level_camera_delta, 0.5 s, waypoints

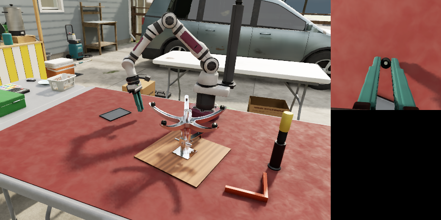R -116 499 1150, 24 97 -9, -35 0 -94, 18. Camera 557, 1 40 92, 100 -3 0

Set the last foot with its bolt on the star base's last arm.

R500440400499528499492
